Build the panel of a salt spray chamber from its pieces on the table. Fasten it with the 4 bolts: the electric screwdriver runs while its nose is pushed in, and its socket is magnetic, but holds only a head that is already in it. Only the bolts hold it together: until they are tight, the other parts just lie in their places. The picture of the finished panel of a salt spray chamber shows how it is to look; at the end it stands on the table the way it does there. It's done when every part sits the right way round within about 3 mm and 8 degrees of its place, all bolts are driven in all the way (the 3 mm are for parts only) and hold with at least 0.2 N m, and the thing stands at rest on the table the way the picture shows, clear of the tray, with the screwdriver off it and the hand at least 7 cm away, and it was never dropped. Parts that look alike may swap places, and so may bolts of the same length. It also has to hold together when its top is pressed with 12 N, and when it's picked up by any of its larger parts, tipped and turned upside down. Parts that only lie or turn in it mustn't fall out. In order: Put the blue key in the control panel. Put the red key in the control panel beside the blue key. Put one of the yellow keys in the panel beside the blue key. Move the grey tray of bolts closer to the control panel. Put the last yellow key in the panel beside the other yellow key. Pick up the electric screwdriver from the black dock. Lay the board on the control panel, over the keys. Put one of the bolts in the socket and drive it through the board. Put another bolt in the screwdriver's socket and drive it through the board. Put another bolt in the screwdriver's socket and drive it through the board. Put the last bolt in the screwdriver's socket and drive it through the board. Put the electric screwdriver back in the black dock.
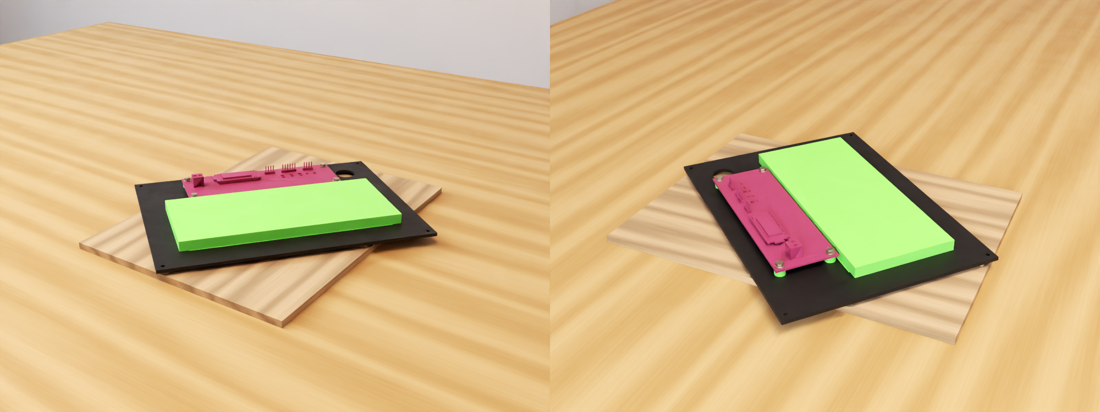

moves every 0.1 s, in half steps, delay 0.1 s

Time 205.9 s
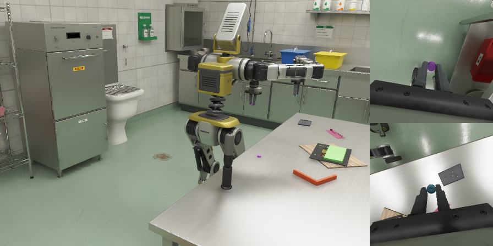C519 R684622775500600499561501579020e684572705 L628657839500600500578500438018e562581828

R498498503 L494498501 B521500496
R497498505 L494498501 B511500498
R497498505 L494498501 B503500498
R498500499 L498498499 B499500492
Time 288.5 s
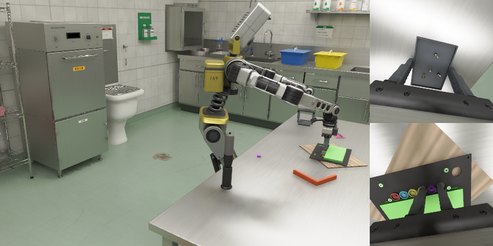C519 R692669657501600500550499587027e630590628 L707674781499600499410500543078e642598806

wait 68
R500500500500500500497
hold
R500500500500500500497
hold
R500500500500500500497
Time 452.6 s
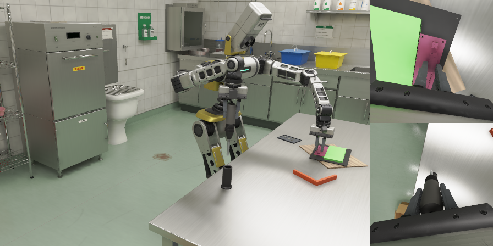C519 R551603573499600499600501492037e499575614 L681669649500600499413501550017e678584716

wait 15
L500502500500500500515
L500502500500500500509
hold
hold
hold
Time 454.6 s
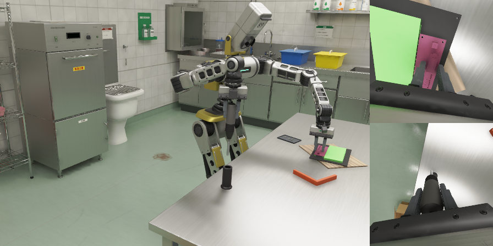C519 R551603573499600499600501492037e499575614 L681669649500600499413501550026e678585716

L500494500
L500486500
L502476501
L502464501
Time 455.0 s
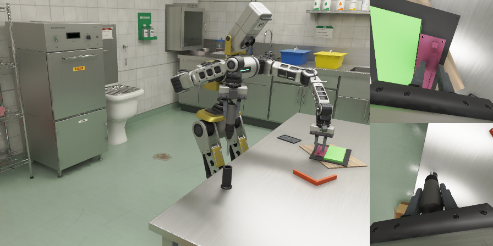C519 R551603573499600499600501492037e499575614 L681666650500600499413501550026e679583717

L500460500
L500464500
L500476500
hold
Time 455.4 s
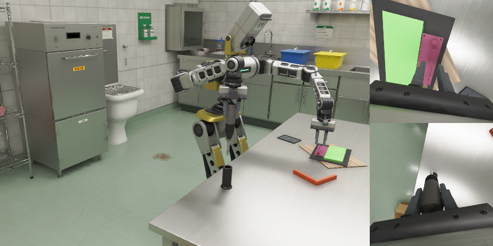C519 R551603573499600499600501492037e499575614 L681659649500600499413501550026e680579718

hold
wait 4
B500500502
R510496500500498500500 L504500508500498500500 B500500511
R528496498500494500500 L514500522500494500500 B500500526
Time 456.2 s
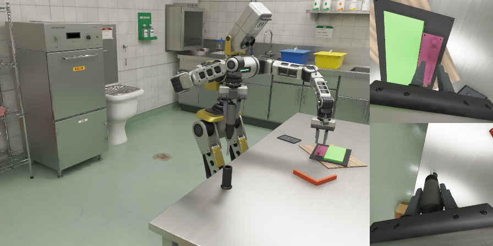C519 R551603573499600499600501492037e500575614 L681659650500600499413501550026e680579718

R552496499500490500500 L527500538500490500500 B500500541
R565496501499488502500 L529500549500490500500 B500500553
R563496504499490502500 L526500551500490500500 B500500562
R553498507498490499500 L518500544500490500500 B500500568
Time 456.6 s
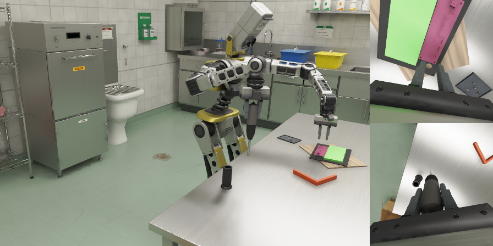C519 R578602572499600499600501510037e521576605 L693659671501600500406501534026e683578738

R540496508498492499500 L512500535500492500500 B500500571
R524496507500496500500 L506500523500496500500 B500500571
R509496504 L500500510500498500500 B500500567
R494498498 L499498494500500500500 B500500560
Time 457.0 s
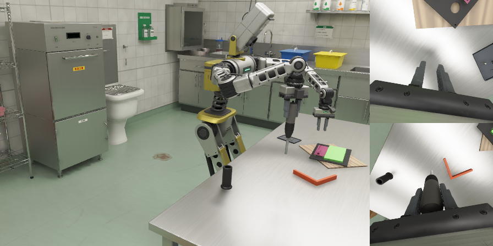C519 R619602582499600499593502536037e555576598 L703659707501600500400501508026e678577770

R477496491498504499500 L497498479500504500500 B500500549
R462496484500508500500 L496500463500508500500e503498463 B500500536
R451498476501510498500 L495500451500510500500 B500500522
R443498471501512498500 L497498444500512500500
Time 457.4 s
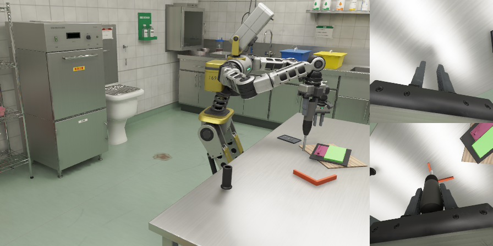C519 R637602590499600498588502547037e572576598 L705659724501600499400501495026e671577783

R441496472500512500500 L497498444500512500500
R453496480500508500500 L496500456500508500500
R473498489500504500500 L497500476500504500500
L498500492500502500500
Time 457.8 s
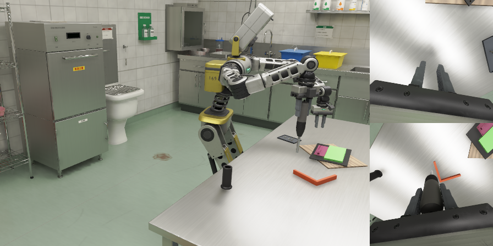C519 R627602585500600499591501541037e562576596 L704659715501600499400501502026e671578775

R499496502
R497496501 L501500498
R497496501500502500500
hold
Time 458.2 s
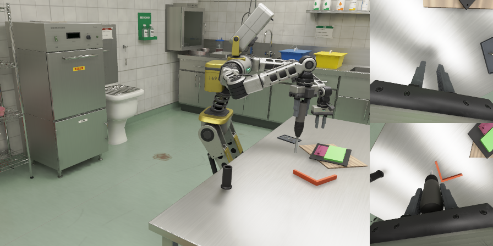C519 R626602584499600499591501541037e561576596 L704659714501600500400501502026e671579773

hold
hold
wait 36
R501496503 L496500499500498500496
R506496509 L487500498500494500500
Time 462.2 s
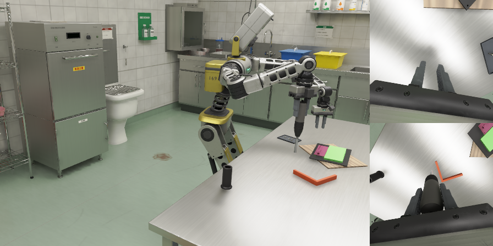C519 R626602585499600499592501540037e561576596 L704659713501600500400501502023e671579773

R517496521e512494501 L472502495500486500496
R533496537 L449504490500474500500
R546496550e535486502 L428508482500464500496
R553494560e541476504 L413510479499456502500
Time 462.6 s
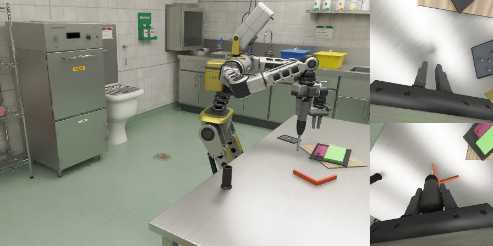C519 R631602590499600499592501540037e564575596 L695659712501600500401501488015e671577774

R559492567501500498500e546472507 L405508479499452502496e501500496
R561494570e551476510 L403510480499450502500
R560494568 L401508479501448503500
R561494566e560478519 L402506477499448502500
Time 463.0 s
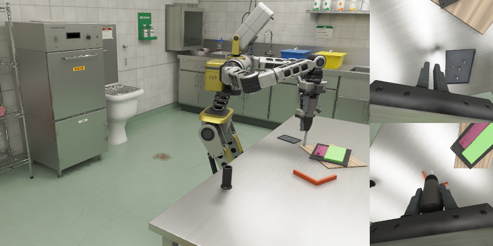C519 R644602605500600499592501540037e574570598 L675661707500600499411500454011e671577773

R561498563501500498500 L408510479500452500500e498504467
R555494557e553484522 L428516485502462501500
R545494548 L452520489502474501503
R529494532 L473522496
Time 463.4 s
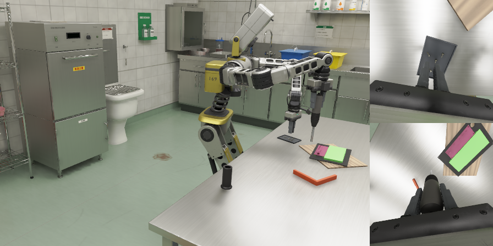C519 R656601618500600500592500540037e587567603 L658664703500600500430500428011e670577767

R516498518 L491518499499496502496
R507496507
L502502501
hold
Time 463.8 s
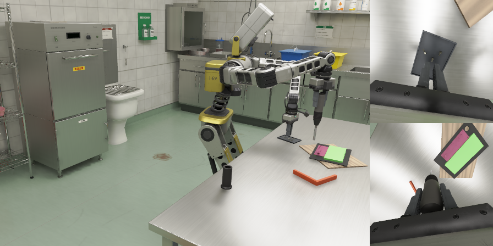C519 R660601621500600500592500540037e592566605 L656667702500600500433500426009e670580765

hold
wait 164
L497506501
L497514501
L496522502
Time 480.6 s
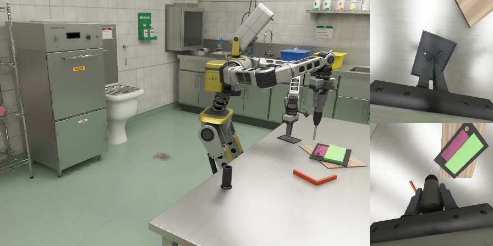C519 R659601621500600500592500540037e592566605 L655669702500600500433500426009e670580765

L496524502
L499518502
L502510501
hold
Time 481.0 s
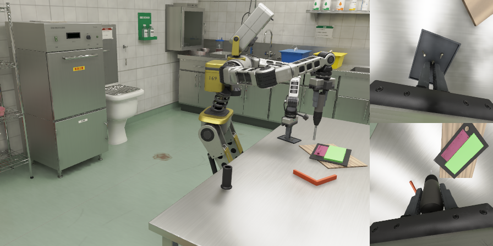C519 R659601621500600500592500540037e592566605 L655672703500600500433500426009e670583764

hold
L500500500500500500497
hold
L498500499500500500497
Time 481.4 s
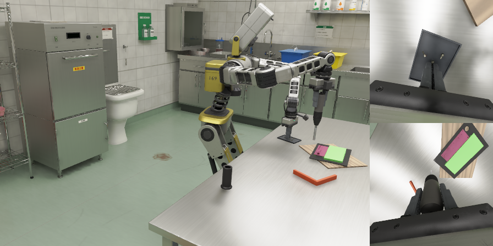C519 R659601621500600500592500540037e592566605 L655673703500600500433500426003e670583764

hold
hold
L499500502500500500505
hold
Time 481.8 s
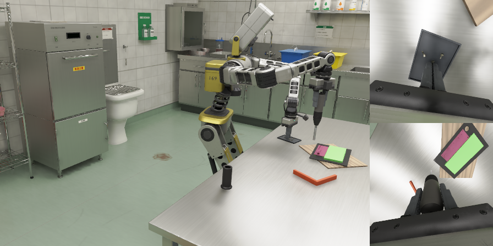C519 R659601621500600500592500540037e592566605 L655673703500600500433500426002e670583764

hold
hold
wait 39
L500498500500500500490
R502500508 L500492500
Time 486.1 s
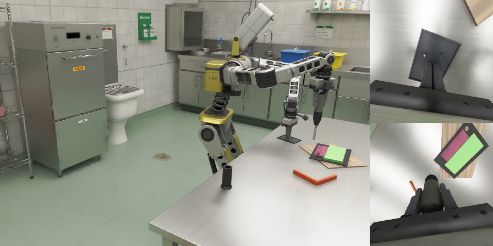C519 R659601621500600500592500540037e592566605 L655673703500600500433500426002e670583764

R506504519 L501484498498502499500
R515512539 L505474486491508499500
R522520556 L512466472481516499500
R524522565 L521472451468526500500
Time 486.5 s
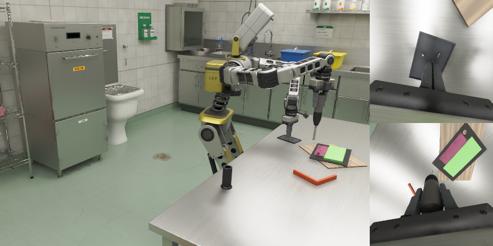C519 R662604627500600500592500540037e594567606 L656668701500600495430497429002e670581765

R522520563 L527486431456536501500
R516516547 L530492424448540501500
R509510530 L528488423447540500500
R503502514 L526488423448540498500
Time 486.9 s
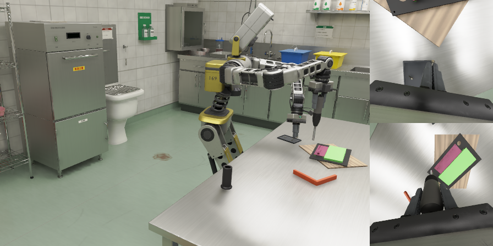C519 R666608639500600500592500540037e601568610 L662665686494593464414477455002e670584771

L526488426451540498500
L522486428449538497500
L514484430446538497500e467602502
L501484435444536493500
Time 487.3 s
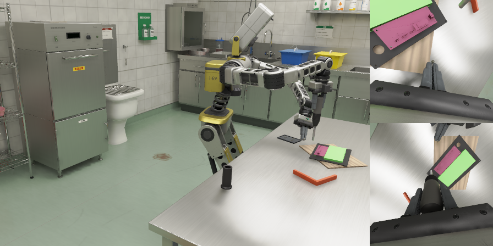C519 R666609640500600500592500540037e602569611 L667661668478571433405468498002e666601773

L483486440441530487500
L486482435439524483500
L503480432439520480500
L510482432446516480500
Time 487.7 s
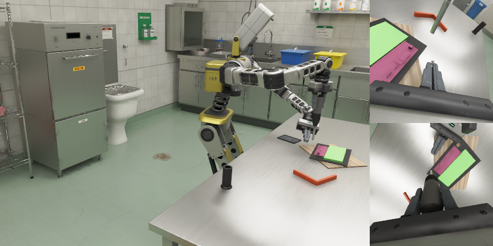C519 R666608640500600500592500540037e602569611 L665658656470544415405482525002e658616770

L506486438458512484500
L497490454475506490500
L494496474491502496500
L496500488
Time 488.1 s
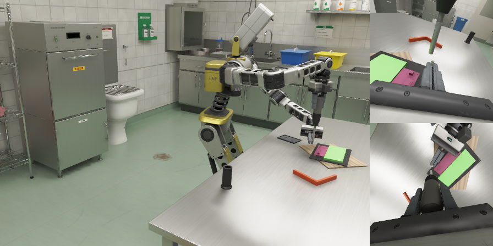C519 R666609640500600500592500540037e602569611 L666656644466523409406499534002e648624754

hold
hold
hold
hold
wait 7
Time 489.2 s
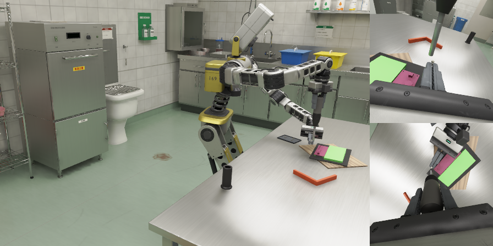C519 R666609640500600500592500540037e602569611 L666656643466523409406499534002e648624753

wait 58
L500498500
L501498496
L503498492
L502498487
L501498484
L500498486
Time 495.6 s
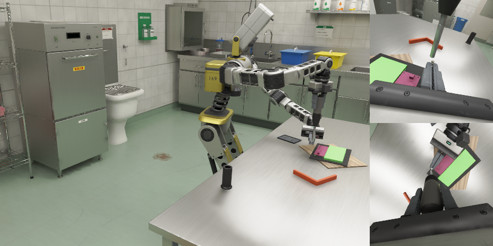C519 R666609640500600500592500540037e602569611 L666655642466523409406499534002e648623751

L500496493
L499492497
L499492502
L499494502
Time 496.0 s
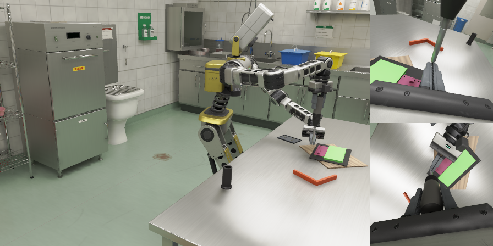C519 R666609640500600500592500540037e602569611 L667654640466523409406499534002e647622749

R500498500500516500500 L500494500
R500498500500548500500
R499498502500574500500
R499498502500582500500e498492499 L500494500
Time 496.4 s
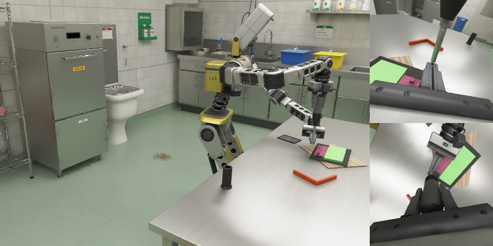C519 R666608640500600500597500525037e602569611 L667654640466524409406499535002e648622749

R499500502500584500500
R499498502500584500500 L500498500498500499500
R499500502500584500500
R499498502500582500500
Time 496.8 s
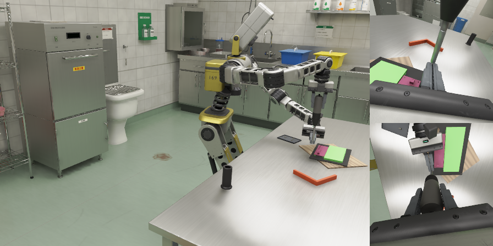C519 R666608640501600500593499463037e602568610 L666654640466523409406499535001e647621749

R500498500502580501500 L500496500
R500498500502572501500
R499500502501550503500
R499500502499512502500
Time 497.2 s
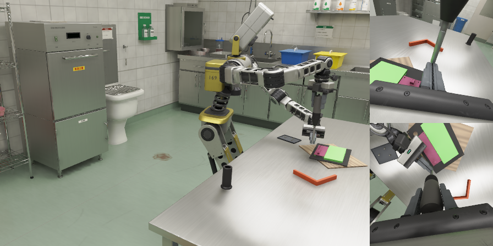C519 R666608640501600500557499418037e602568611 L667653640466523409406500535002e648621749

R499500502502488501500
R499500502502488501500
hold
R499498502
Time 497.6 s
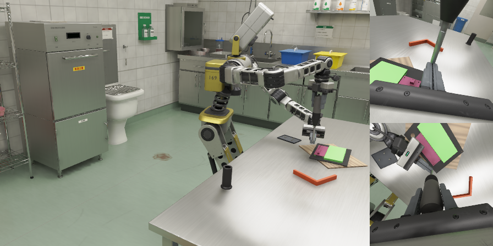C519 R666608641501600499555499417037e602568611 L667653640466523409406500535001e648621749

hold
hold
hold
hold
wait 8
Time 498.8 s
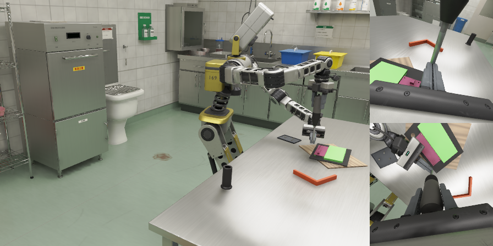C519 R666608641501600499555499417037e602568611 L667653640466523409406500535001e648621749

hold
hold
hold
hold
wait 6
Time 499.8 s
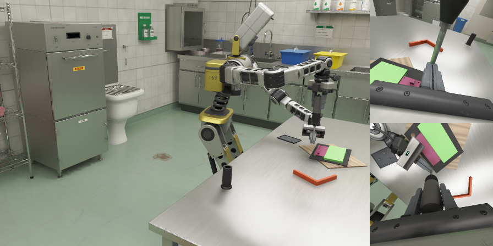C519 R666608641501600499555499417037e602568611 L667653640466523409406500535001e648621749

hold
hold
hold
hold
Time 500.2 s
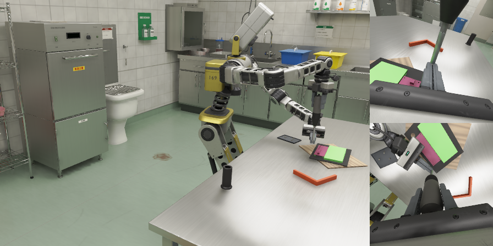C519 R666608641501600499555499417037e602568611 L667653640466523409406500535001e648621749

hold
hold
hold
hold
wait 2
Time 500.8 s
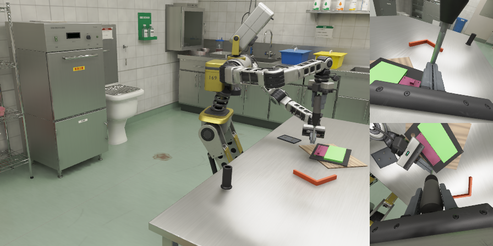C519 R666608641501600499555499417037e602568611 L667653640466523409406500535001e648621749

hold
hold
hold
hold
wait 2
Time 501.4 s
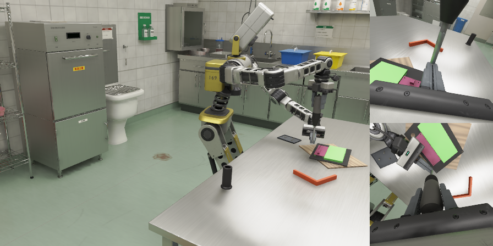C519 R666608641501600499555499417037e602568611 L667653640466523409406500535001e648621749

hold
hold
hold
hold
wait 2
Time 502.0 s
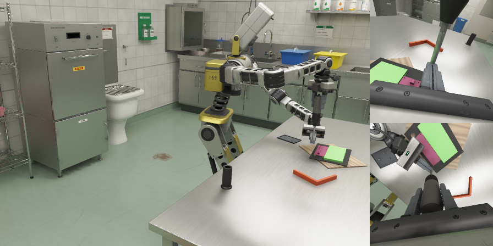C519 R666608641501600499555499417037e602568611 L667653640466523409406500535001e648621749

hold
hold
hold
hold
hold
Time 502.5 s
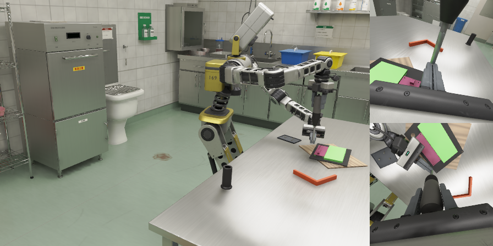C519 R666608641501600499555499417037e602568611 L667653640466523409406500535001e648621749

hold
hold
hold
hold
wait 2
